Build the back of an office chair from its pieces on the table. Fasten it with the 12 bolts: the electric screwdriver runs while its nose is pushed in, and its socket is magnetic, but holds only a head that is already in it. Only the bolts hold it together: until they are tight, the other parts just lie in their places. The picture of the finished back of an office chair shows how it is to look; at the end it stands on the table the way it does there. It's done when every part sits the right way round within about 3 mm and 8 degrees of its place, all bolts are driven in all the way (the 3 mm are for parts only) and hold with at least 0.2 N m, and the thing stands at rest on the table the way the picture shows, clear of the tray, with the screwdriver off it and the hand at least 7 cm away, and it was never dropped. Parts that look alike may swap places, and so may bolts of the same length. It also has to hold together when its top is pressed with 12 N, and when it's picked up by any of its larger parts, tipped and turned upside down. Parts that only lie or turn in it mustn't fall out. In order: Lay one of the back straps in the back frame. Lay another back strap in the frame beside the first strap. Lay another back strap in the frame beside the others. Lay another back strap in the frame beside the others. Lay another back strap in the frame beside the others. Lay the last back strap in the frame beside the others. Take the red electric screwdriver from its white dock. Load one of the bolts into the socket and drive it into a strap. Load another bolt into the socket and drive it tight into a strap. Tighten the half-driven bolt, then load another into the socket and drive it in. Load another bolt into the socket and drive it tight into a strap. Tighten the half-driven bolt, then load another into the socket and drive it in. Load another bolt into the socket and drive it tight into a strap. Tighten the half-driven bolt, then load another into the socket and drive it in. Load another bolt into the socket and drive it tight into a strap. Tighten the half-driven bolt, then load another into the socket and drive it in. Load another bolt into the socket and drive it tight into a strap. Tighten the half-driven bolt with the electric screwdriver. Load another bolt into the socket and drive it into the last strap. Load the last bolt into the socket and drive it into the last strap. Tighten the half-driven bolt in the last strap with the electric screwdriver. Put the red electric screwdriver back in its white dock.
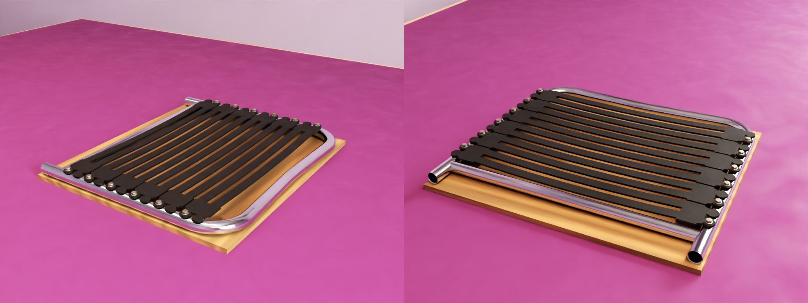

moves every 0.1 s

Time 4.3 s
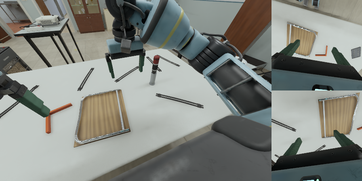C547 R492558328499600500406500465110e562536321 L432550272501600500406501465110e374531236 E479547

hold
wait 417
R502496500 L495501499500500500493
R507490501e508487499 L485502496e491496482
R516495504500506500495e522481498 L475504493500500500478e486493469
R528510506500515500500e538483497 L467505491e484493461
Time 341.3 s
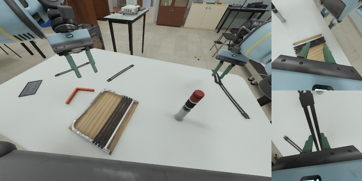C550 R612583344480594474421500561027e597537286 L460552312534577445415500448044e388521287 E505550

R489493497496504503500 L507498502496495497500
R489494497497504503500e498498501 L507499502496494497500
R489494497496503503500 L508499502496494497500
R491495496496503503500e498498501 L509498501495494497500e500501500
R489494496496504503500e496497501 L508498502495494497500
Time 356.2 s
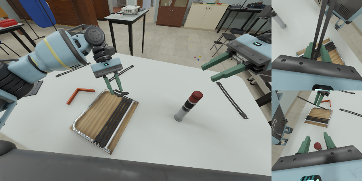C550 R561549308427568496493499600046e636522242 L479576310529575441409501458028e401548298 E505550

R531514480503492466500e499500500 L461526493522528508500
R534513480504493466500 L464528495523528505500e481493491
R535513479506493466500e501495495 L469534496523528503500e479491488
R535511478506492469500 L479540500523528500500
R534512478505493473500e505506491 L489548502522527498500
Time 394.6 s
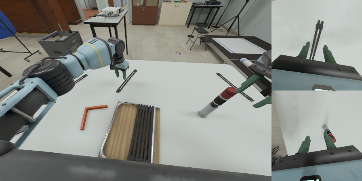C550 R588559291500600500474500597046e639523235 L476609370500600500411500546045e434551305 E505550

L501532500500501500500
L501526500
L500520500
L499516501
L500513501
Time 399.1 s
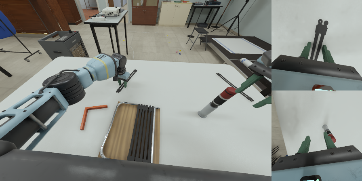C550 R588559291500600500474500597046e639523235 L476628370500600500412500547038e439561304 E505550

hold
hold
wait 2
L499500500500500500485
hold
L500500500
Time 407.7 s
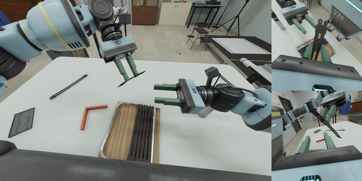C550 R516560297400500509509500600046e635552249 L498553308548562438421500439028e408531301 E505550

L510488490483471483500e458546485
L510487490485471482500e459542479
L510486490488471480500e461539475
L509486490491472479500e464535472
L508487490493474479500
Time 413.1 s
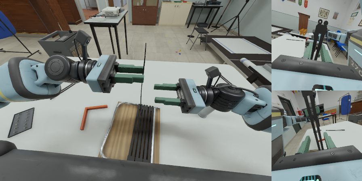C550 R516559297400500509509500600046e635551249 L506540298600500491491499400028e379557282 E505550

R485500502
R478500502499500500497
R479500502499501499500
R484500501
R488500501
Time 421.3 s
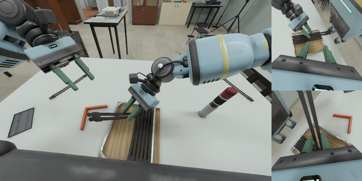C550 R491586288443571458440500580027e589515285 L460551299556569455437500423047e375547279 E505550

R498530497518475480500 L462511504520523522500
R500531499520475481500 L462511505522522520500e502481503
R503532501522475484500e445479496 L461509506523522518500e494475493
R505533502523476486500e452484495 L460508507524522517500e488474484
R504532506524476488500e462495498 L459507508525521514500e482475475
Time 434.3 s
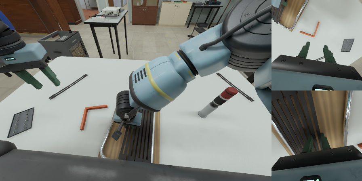C550 R492620290499600500402499519027e548512288 L424559305500600500403500474047e365533266 E505550

R502504499
R502505499e505509504
R501505500
R500504500e504508503
R500502500500500500515 Le499497498
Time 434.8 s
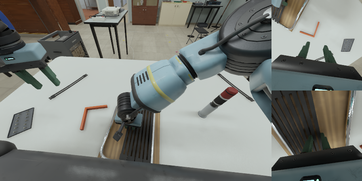C550 R493622290499600500402499519027e550516289 L424558305500600500403500474047e365533266 E505550

R500500500500500500505
hold
R500493499500500500496
R500482500500500500504
R500479500
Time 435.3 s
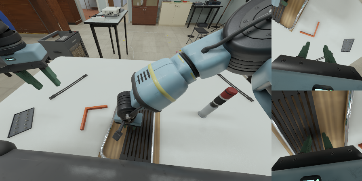C550 R493619290499600500402499519036e552514289 L424559305500600500403500474047e365533265 E505550

R500482500
R500489500
R500495500
hold
hold
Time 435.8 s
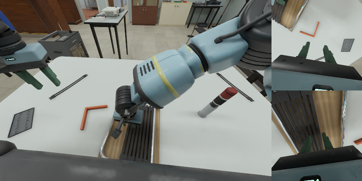C550 R493614290499600500402499519036e554511288 L424559305500600500403500474047e365533265 E505550

hold
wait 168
R506497500 L498497503
R515491500 L496490507
R526485501 L492495517500503500500
R537479501 L488510528500507500500
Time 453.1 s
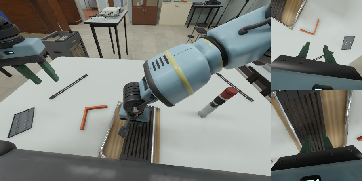C550 R501609290499600500402499519036e560508287 L422558311501600500403501477047e366532267 E505550

R543476501500500500505e550486490 L483524536500511500500
R545474502e559496489 L481530539500514500500
R545474501e559499486 L481531539501516500500
R546474501e559503483 L482530539501517500500
R545474501e556504479 L482530539501518501500
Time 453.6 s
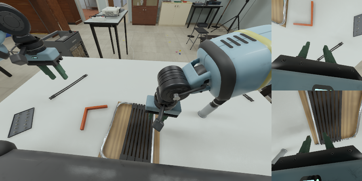C550 R525595291499600501402499519041e591505280 L412573332501600499400501505047e368538271 E505550

R545476500e554510476 L483530538501519501500
R546475501 L482530538501519500500
R546474501e549514469 L482530538501518500500
R546473501 L482531539501518500500
R546475500e539515466 L482531540501517501500
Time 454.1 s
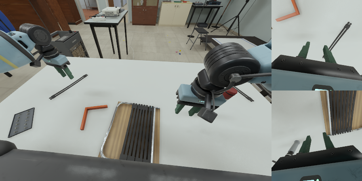C550 R550581291499600501402498519041e618511263 L402589352501600500408501538047e375543279 E505550

R545475500499500499505 L483530539501516501500
R545475500e530519467 L484527536501513500500
R545474501 L486523530501510500500e525505521
R546474501500500499497e522515468 L489517522501506501500
R545473501 L494508514501503501500
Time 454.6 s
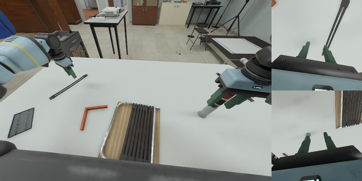C550 R574567290499600500402499519043e634518244 L395601367500600500416500554047e387546290 E505550

R542477500 L497506505
R534479501
R524486501
R513492501
R505496501
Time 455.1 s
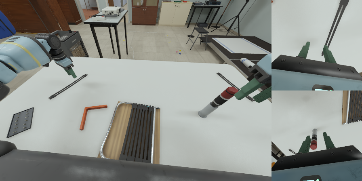C550 R588559291500600500402499519043e639522235 L395601368500600500416500555047e389546291 E505550

R501499500500500500504
hold
hold
R500500500500500500497
hold
hold
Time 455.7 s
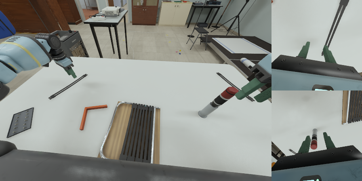C550 R588559290499600500402499519044e639522234 L395601368500600500416500555047e389546291 E505550

hold
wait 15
B500503500
B500509500
B501517500
B502524500
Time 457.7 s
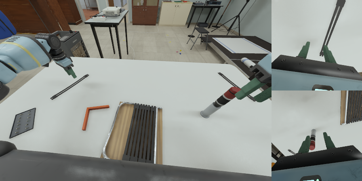C550 R588559291499600500402499518044e640522235 L395601368500600500416500555047e390546291 E505550

R497500501 B502529500
B501530500
B501527500
B501522500
B501514500
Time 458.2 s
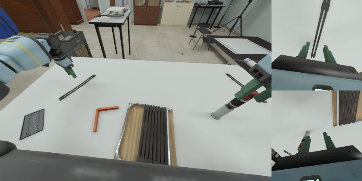C550 R588559291500600500402500519044e640522235 L395601368500600500416500555047e390546291 E505550

hold
hold
hold
hold
hold
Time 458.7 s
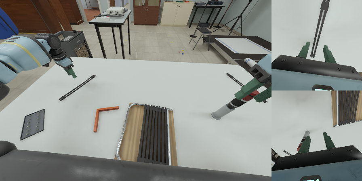C550 R588559291499600500402499519044e639522235 L395601368500600500416500555047e389546291 E505550

hold
hold
hold
hold
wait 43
L500508500
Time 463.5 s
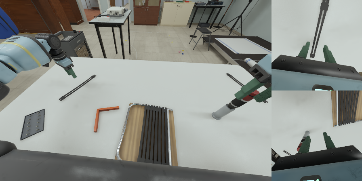C550 R588559291499600500402499519044e639522235 L395601368500600500416500555047e389546291 E505550

L499520500
L498533500
L498540501
L499538501
L499529500
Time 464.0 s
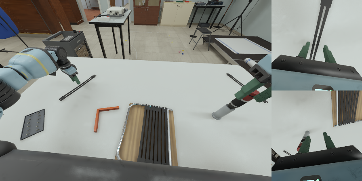C550 R588559291499600500402499519044e639522235 L394617368500600500416500555047e391554292 E505550

L500520500
L500516500
L500511500
hold
hold
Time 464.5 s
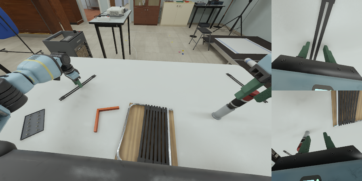C550 R588559291499600500402499519044e639522235 L394625368500600500416500555047e393558292 E505550

L500500500
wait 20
L500501500500500500492
L501502500
L501504500
L501505500
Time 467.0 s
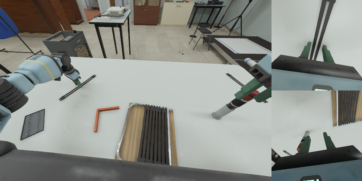C550 R588559291499600500402499519044e639522235 L394625368500600500416500555039e393558292 E505550

L500505500
L500504500
L500504500
L500504500
L500500500
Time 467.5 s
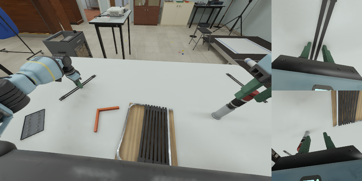C550 R588559291499600500402499519044e639522235 L394627369500600500416500555038e394559292 E505550

hold
hold
hold
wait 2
L500500500500500500485
hold
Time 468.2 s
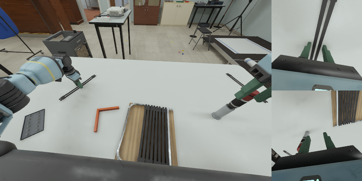C550 R588559291499600500402499519044e639522235 L394627368500600500416500555035e394559292 E505550

hold
hold
hold
L500500500500500500494
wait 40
L500498500
L500488500
L503477498500501500500
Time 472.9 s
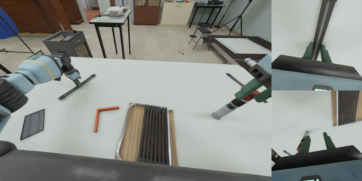C550 R588559291499600500402499519044e639522235 L394624368500600500416500555027e393558292 E505550

L515473489500506500500
L528477479500512500500
L537486472500518500500
L541495470499523499500
L544499469499527499500e489498491
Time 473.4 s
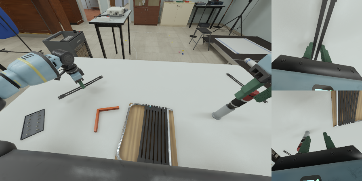C550 R588559291499600500402499519044e639522235 L412615356500600501437499577027e382555285 E505550

L545499468499529500500
L546499467499532500500
L544499468499534499500
L544499469499536499500
L544499470499537500500
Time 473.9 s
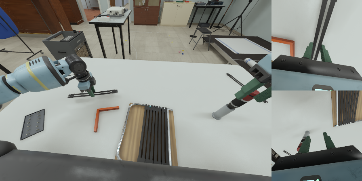C550 R588559291499600500402499519044e639522235 L436614338500600500494500600027e381555283 E505550

L542499470499537500500e509499508
L540499471500536500500
L540499471500536500500
L540499471499536500500
L541499471499536499500
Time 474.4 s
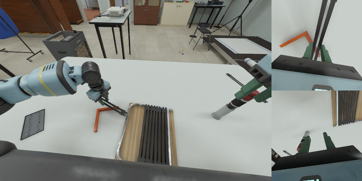C550 R588559291499600500402499519044e639522235 L457614322500600500559500581027e387556288 E505550

L541499470500536499500e521500515
L541499469500536500500
L542498469500535500500
L542498469500534500500
L543498468500532500500
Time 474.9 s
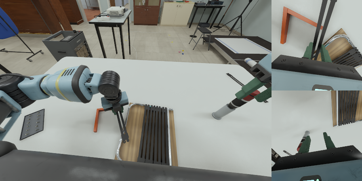C550 R588558290499600500402499519044e639522235 L480613305500600500596500528027e401557297 E505550

L543498469499529500500
L542499470499527500500
L540502471500523500500e542501510
L536505474500518499500
L526509482500512499500
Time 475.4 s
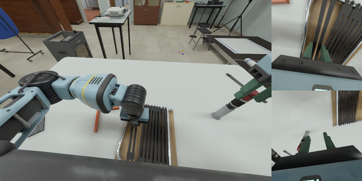C550 R588559291499600500402499519044e639522235 L501615290500600499599500485027e423559303 E505550

L514513490500506500500
L506514496
L501513499
L500507500500500499500
hold
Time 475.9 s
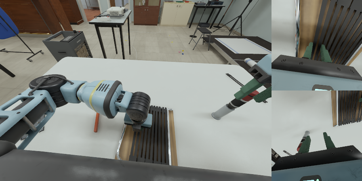C550 R588559291499600500402499519044e639522235 L503620288500600500598500482027e427563303 E505550

hold
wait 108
L500502500
L501504500500501500500
L502506500
L501506500
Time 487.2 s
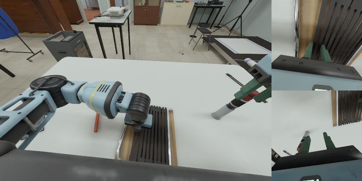C550 R588559291499600500402499519044e639522235 L504622288500600500598500481027e428563303 E505550

L500504500
L500502500
L500501500500500500514
L500501500500500500505
hold
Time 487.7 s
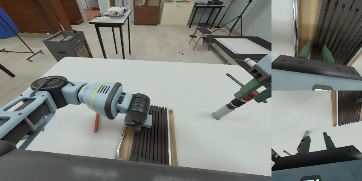C550 R588559291499600500402499519044e639522235 L504623288500600500598500481041e428564303 E505550

L501501500
hold
hold
L500496500
L500486500
L500480500500500501504
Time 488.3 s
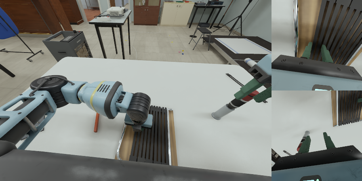C550 R588559291499600500402499519044e639522235 L504620288500600500598500481032e428563303 E505550

L500481500
L500486500
hold
hold
L500500500
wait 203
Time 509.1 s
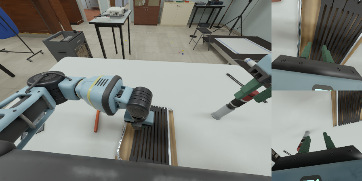C550 R588559291499600500402499519044e639522235 L504614288500600500598500481036e428559304 E505550

R500497502500501500500 L497497501
R501491507500502500500 L488491502
R502490514500508500500 L478484505
R503500522500521500500 L468478508
R503511527500532500500 L461474509500500500505e459480494
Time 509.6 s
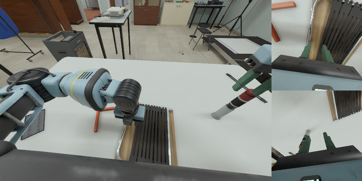C550 R589558298499600500408499539044e637520238 L493606291500600500598500481036e419556303 E505550

R503514526500536500500 L459472509
R503514524500537500500e493497513 L458471509
R503512522500536500500 L458472508
R503511521501537499500 L457471509
R502512519501537499500 L458470509
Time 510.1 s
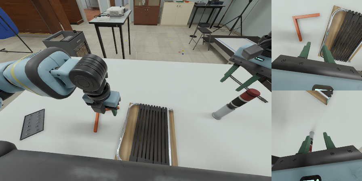C550 R591564310500600501455500589044e634519245 L470590296500600500598500481041e395545295 E505550

R501512518500537500500e494497510 L458471509
R502511518500536500500 L458471509
R502510518501537500500 L457471509499500500504e467485472
R502511516500537500500e494499510 L457471508
R503510516500537500500 L457470508
